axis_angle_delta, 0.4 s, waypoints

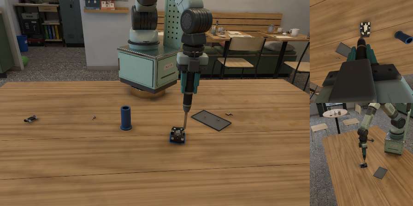R 233 386 202, 0 0 -100, 64 -77 0, 30. Camera 868 742 508, -70 -55 -45, -63 77 3

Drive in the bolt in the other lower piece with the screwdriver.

position: 0.0 -0.1 -0.5; rotation: -0.01 -0.01 -1.00 6.7; gripper: 0.0
